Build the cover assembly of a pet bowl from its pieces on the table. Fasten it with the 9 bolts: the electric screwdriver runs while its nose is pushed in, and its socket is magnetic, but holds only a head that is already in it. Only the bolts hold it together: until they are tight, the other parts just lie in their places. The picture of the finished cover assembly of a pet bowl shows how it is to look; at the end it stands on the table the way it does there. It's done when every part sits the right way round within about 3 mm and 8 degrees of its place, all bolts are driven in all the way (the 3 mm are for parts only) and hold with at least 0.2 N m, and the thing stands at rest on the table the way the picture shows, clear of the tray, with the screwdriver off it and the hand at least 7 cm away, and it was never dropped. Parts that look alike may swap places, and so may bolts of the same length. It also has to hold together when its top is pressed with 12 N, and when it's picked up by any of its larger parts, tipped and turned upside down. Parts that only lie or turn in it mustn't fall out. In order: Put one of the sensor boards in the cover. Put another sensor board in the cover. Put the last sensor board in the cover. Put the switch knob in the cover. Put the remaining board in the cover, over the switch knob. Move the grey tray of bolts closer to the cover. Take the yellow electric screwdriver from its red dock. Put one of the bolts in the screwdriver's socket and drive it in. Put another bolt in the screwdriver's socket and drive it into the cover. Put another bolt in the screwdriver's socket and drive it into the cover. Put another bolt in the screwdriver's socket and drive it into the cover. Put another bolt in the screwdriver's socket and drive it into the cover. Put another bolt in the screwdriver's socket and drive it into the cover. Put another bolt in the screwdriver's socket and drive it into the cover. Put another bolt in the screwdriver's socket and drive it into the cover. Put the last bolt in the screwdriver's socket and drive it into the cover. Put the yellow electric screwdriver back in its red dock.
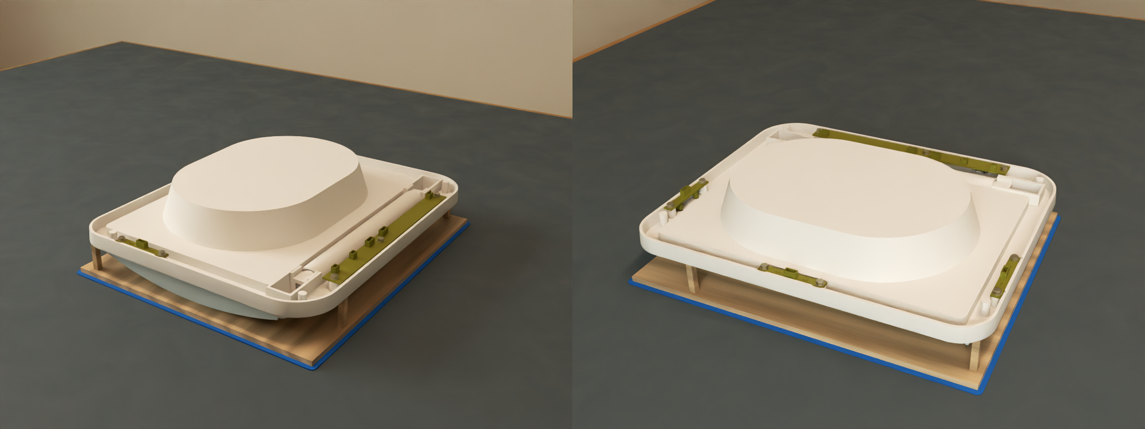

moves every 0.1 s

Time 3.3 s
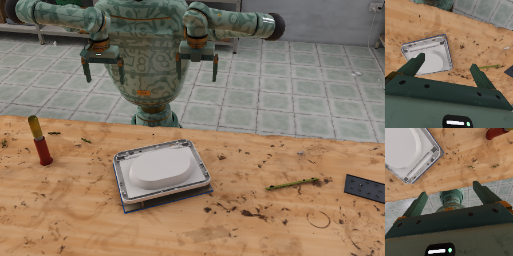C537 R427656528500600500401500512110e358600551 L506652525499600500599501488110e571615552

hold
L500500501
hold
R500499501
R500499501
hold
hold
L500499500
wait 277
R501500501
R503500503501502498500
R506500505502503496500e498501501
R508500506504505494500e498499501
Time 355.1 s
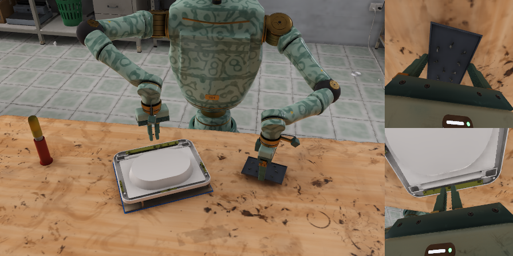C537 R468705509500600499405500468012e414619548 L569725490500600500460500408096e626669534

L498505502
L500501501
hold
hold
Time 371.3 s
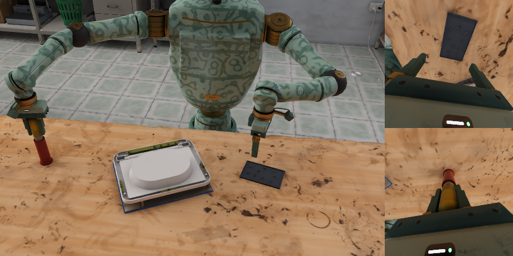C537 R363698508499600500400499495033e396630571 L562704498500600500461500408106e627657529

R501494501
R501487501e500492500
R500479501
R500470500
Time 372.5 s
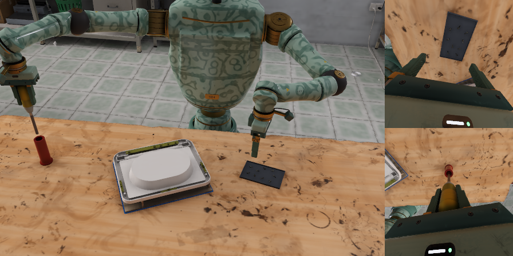C537 R363665508500600500400500495033e397617571 L562704498500600500461500408106e627657529

R500496501
hold
hold
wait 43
R501498500
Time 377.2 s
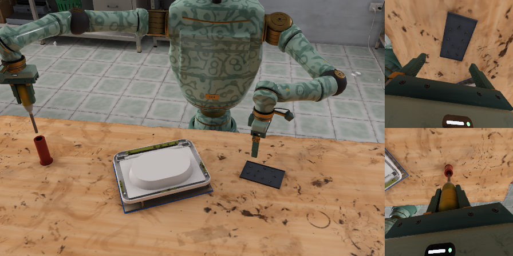C537 R363665508500600500400500495033e397617571 L562704498500600500461500408106e627657529

R507498500 L500499500500497500500
R515498499e498495506 L501499498500492500460
R526499497500499500500 L501500496499485500460
R536499494 L502500495500479500460
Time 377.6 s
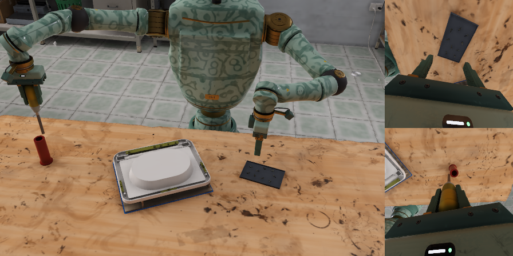C537 R371665507499600500400499494033e396616574 L562704496500600500477500403065e627656529

R544498493500499499500 L502498493500474500460
R548497493500499499500 L503497491500472500460
R549497493 L503498491500472500474
R549496492500499499500e505490496 L502498490500472500500
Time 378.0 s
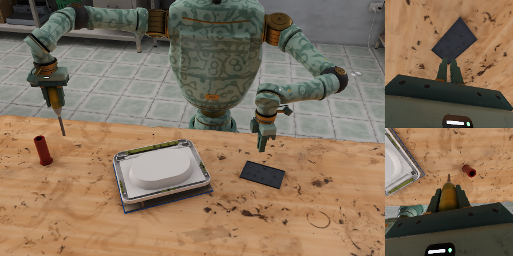C537 R389664504499600499400499493033e396614576 L563704493500600501514500401009e626653527

R549497493 L502499490500472500500
R548497494500499499500 L502499490500472500500
R548497494 L502498490499472500500
R548498493500499500500 L502500491499472500500
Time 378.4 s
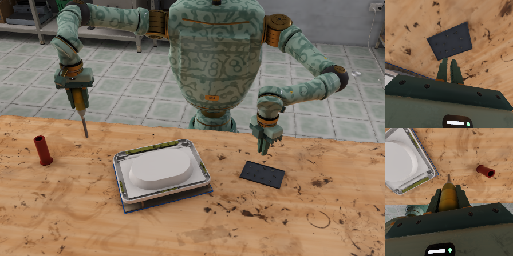C537 R412664500500600499400500492033e399610572 L563703488500600500559500419009e626651525

R548499492 L502502491500472500500e496500499
R549499492500499499500 L502503491500473500500
R549499493500499499500 L502505492500475500500
R549500494 L502508494500477500500
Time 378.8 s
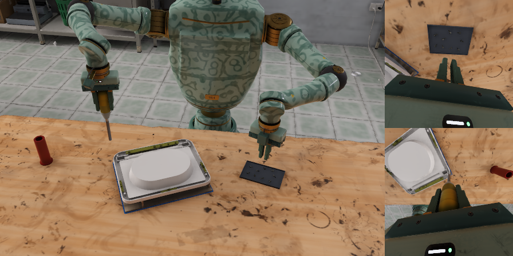C537 R431664497500600500400500490033e405606564 L564705484500600501584500445009e624651525

R549500493500499500500 L501512496499484500500
R549499492 L501515498499491500500
R548500493500499499500 L501513499500496500500
R547501493 L500509500
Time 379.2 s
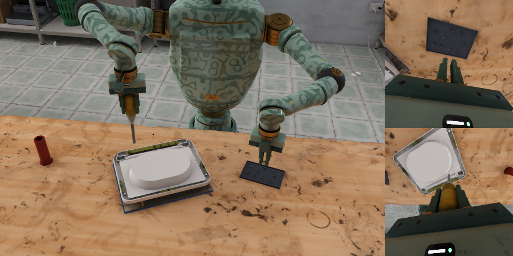C537 R455665493500600500401500489033e414603554 L565711482500600501592500461009e623653525

R546503493500499500500e527493479 L499505501
R546504492
R546507493499499500500
R546509494
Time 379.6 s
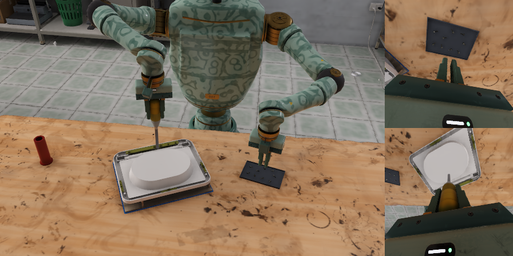C537 R476668490499600500401499488033e427601545 L564713483500600501592500460009e623654525

R540511494500499499500
R533512494500499499500
R521511496
R510507497499499500500
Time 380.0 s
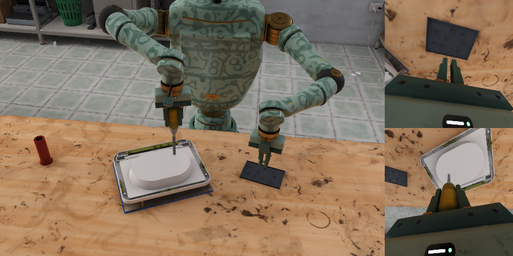C537 R488674488500600500401500486033e438604538 L565712482500600500592500460009e623654525

R503503499
hold
hold
hold
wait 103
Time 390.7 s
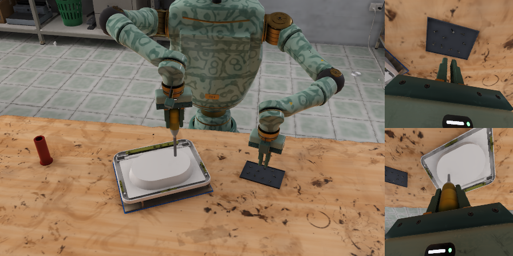C537 R488674487500600500401500486033e438604538 L564712482500600500592500460009e623654525

L501499501500498500500
L502500501500494500500
L504501501500489500500
L507502501500482500500
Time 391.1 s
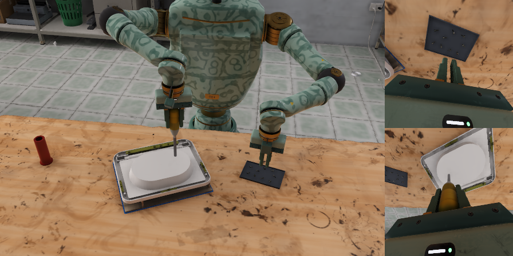C537 R488674487500600500401500486033e438604538 L566713483500600501596500472009e623653526

L510503502500477500500
L512504502499474500500
L512505502499472500500
L513505503500472500500
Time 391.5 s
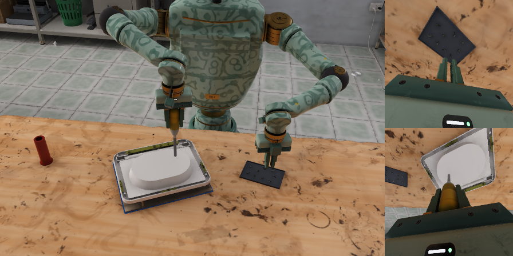C537 R488674487500600500401500486033e438605538 L571715483500600500599500513009e627653528

L513506503500472500500
L514508503500472500500
L513509503500473501500
L511511502500473500500
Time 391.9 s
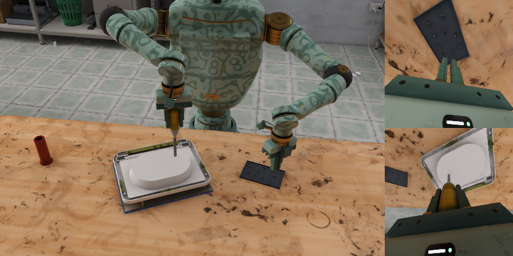C537 R488674487500600500401500486033e438605538 L577719484499600500585500553009e631653530

L509513502500476500500
L507515502500481500500
L506513501500487500500
L503510501500494500500
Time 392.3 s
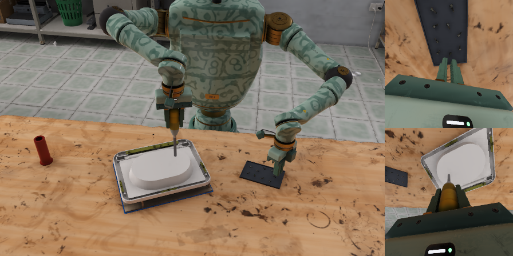C537 R488674487500600500401500486033e438605538 L580725484500600500569500573009e632654532

L501506501499498500500
L500502500
L500500500500500500500
hold
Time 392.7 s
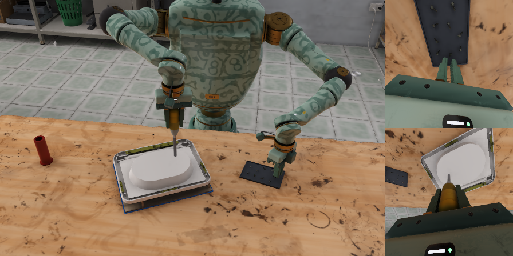C537 R488674487500600500401500486033e438604538 L580726484500600500568500573009e632655532

L500499501
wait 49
L500501501500501500500
L500503501500502500500
L500506501500503500500
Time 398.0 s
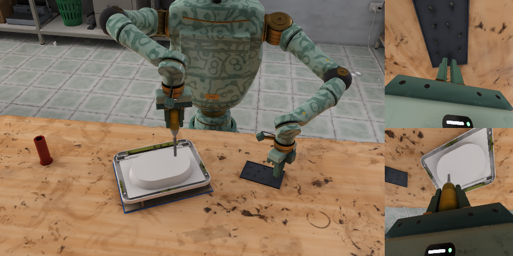C537 R488674487500600500401500486033e438604538 L580727485500600500569500572009e632656532

L500508502500503500500
L499506501500502500500
L499503500
L500501500
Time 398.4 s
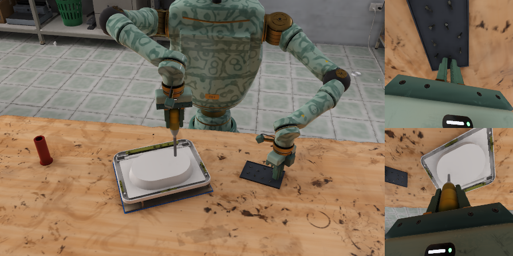C537 R488674487500600500401500486033e438604538 L580730485500600500571500570009e631657532

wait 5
L500500501
hold
hold
L500499500499501500500
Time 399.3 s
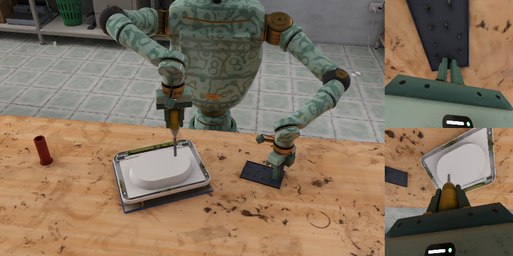C537 R488674487500600500401500486033e438604538 L580730485500600500571500570009e631657532

hold
L500499501500500500500
L500500501
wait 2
L500500501
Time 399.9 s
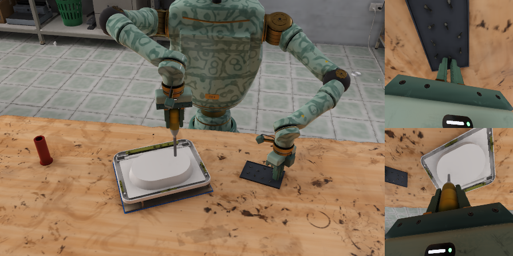C537 R488674487500600500401500486033e438604538 L580730485500600500572500570009e631657532

L500501501
L500501500
hold
L500500501
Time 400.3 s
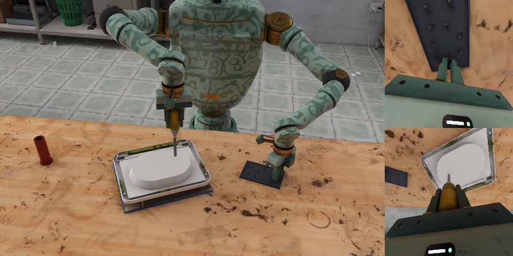C537 R488674487500600500401500486033e438604538 L580731485500600500572500570009e631658532

L500501501
hold
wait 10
L500499501
L501499501500500500491
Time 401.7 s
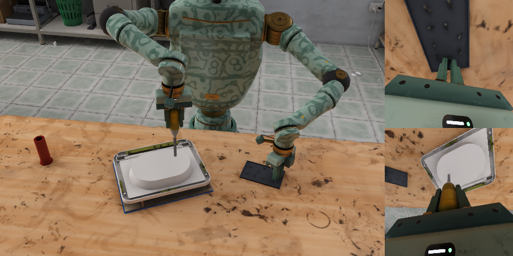C537 R488674487500600500401500486033e438605538 L580731485500600500572500570009e631658532

hold
L500499500
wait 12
R501498501 L500499501
R504493501500500498500 L500496501
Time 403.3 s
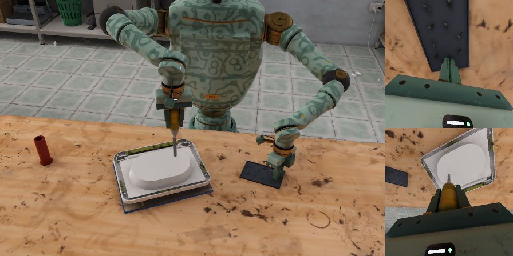C537 R488674487500600500401500486033e438604538 L580731485500600500572500570002e631658533

R509486502499500495500 L499492501500499501500
R518478503499500490500 L494487501502496505500
R527474505498499485500 L487483502504493510500
R535482506497499481500 L479484503506489515500
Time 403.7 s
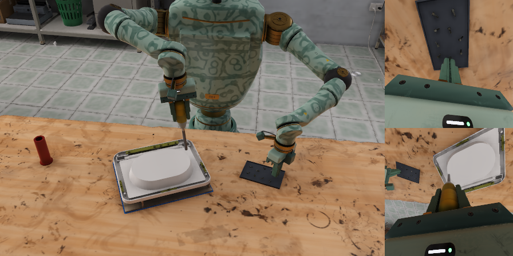C537 R496666488514599498402514485032e436603539 L577726485492600502567504574002e632656533

R540494506498500479500 L472487504507486519500
R539510505498500480500 L466493504509484520500
R535522504498501482500 L462497503510482521500
R527527504498501486500 L459498503510482522500
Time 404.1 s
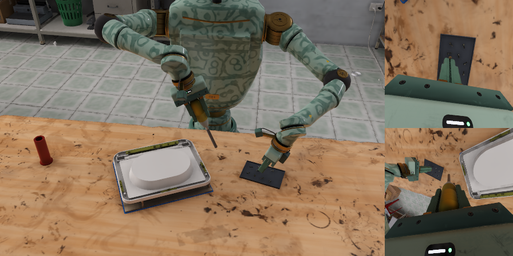C537 R511668490539592495409538484033e433612537 L565723486466594509549509587002e632659533

R519526503499500491500 L460497503510483521500
R513521501499500495500e503514495 L462494504511483520500
R508516499 L465489503511484518500
R505510500 L472485502508488514500
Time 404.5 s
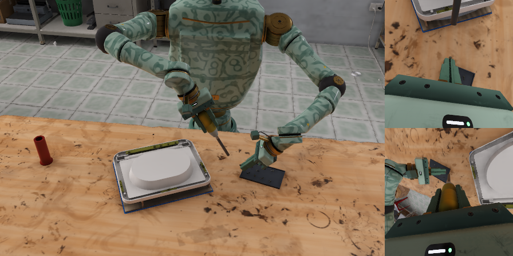C537 R519679491550587494414548484033e433620535 L546720487434575510519504598002e630666535

R503505501 L480485502505492509500
R501502501 L488489502
L494494501
L498497501
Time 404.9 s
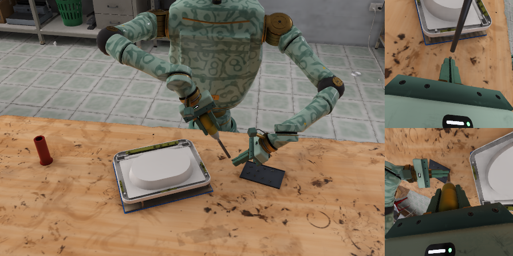C537 R520681490549587493414548484033e434620535 L540715488428569508512500599002e629666535

hold
hold
hold
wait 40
R502500501
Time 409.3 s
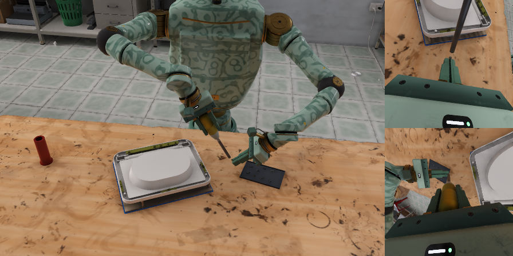C537 R520681490549587494414548484033e434620535 L540715488428569508512501599002e629666535

R504503500
R504504500
R502503500 L500499500
R501501500
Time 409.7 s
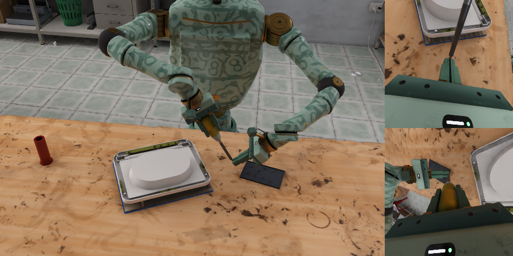C537 R521683490549587494414548484033e435622534 L540715488428569508512501599002e629666535

hold
R501499501
R501500501
R501500501
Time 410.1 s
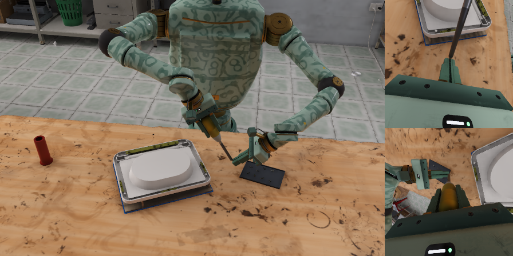C537 R522684490549587494414548484033e436622534 L540715488428569508512501599002e629666535

R501501500
R502502500
R502503500 L499498501500500501500
R502503501
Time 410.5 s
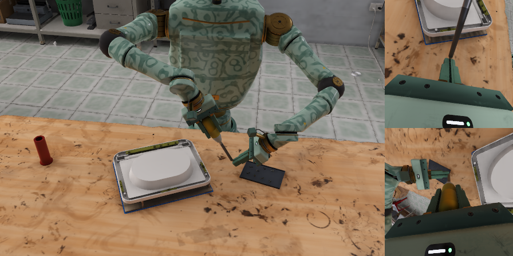C537 R522684490549587494414548484033e436622534 L540716488429570508512500599002e629666535

R502503501
R502503500
R502504500
hold
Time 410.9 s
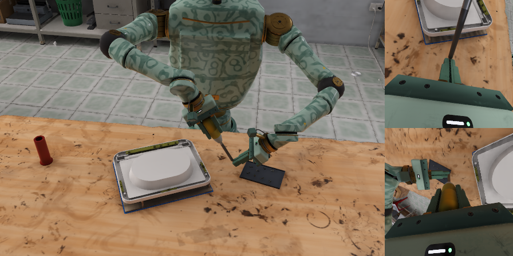C537 R523685490550586494414549484033e436623533 L540716488429570508512500599002e629666535

R501503501
R501503501
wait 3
R500502501
R499501501
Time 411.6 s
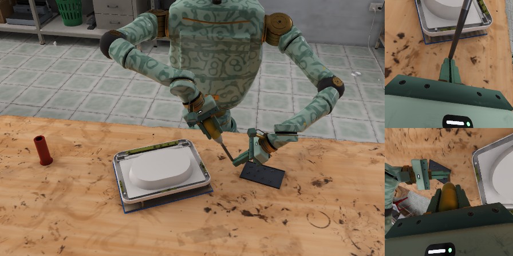C537 R523685490550586494414549484033e436623533 L540716488429570508512500599002e629666535

R499500501
R498500501
R499500501
hold
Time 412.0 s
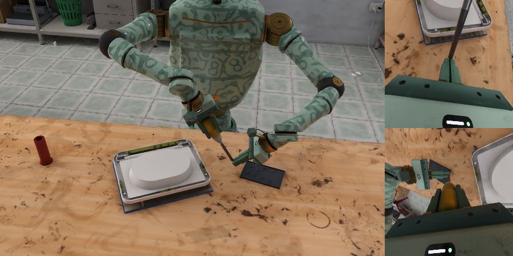C537 R522684490550586494414549484033e436623534 L540716488428569508512501599002e629666535

R500501501
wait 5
R499501501
R498499501
R497498501
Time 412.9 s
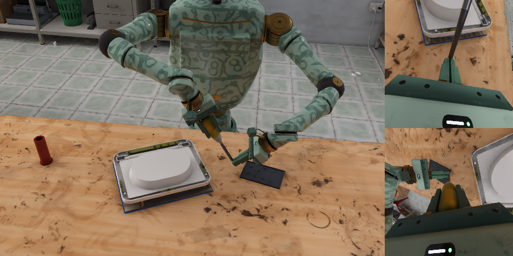C537 R522684490550586494414549484033e435623534 L540715488428569508512501599002e629666535

R497497501
R498497500 L501499501500500498500
R499496500500500500500 L502500500499500493500
R499496501 L501500500499500491500
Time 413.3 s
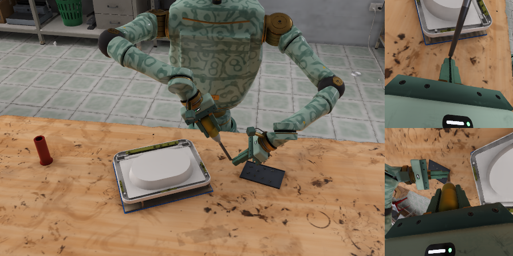C537 R521683490549587494414548484033e435622534 L540715488431572508512501599002e629665534

L500499501499500490500
R500498501 L500499501499500492500
L501498500
hold
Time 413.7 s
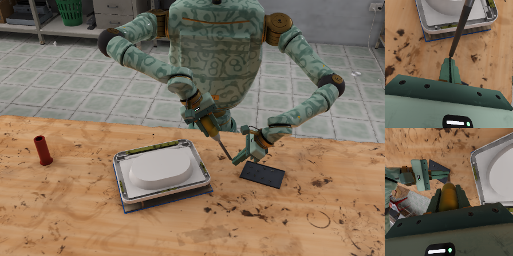C537 R521683490550587494414548484033e435622534 L540715488439579507512500599002e627662531

R500498501
hold
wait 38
R501498500
R501497500
